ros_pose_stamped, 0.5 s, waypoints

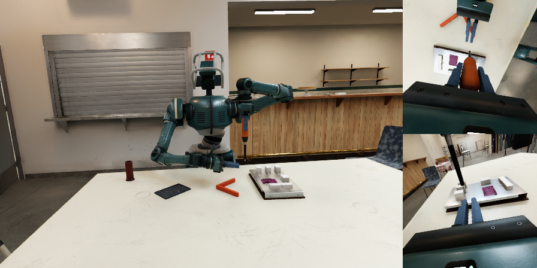R 451 86 97, 0 98 -18, 100 0 0, 9. L 442 130 286, 0 0 -100, -100 5 0, 34. Base. Camera 1565 -147 467, -98 6 -18, 6 100 -4
right_pose: {position: {x: 0.4511, y: 0.0864, z: 0.0966}, orientation: {x: -0.542, y: -0.543, z: -0.454, w: 0.453}}
right_gripper: {position: 0.0089}
left_pose: {position: {x: 0.4418, y: 0.1304, z: 0.2861}, orientation: {x: 0.688, y: -0.725, z: 0.000, w: 0.001}}
left_gripper: {position: 0.0342}
base: {forward: 0.0000, left: 0.0000, turn_left: 0.000}

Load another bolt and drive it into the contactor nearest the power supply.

right_pose: {position: {x: 0.4548, y: -0.0141, z: 0.0766}, orientation: {x: -0.590, y: -0.682, z: -0.351, w: 0.253}}
right_gripper: {position: 0.0095}
left_pose: {position: {x: 0.3988, y: 0.2433, z: 0.2861}, orientation: {x: 0.685, y: -0.729, z: 0.001, w: 0.004}}
left_gripper: {position: 0.0004}
base: {forward: -0.0002, left: 0.0001, turn_left: 0.000}
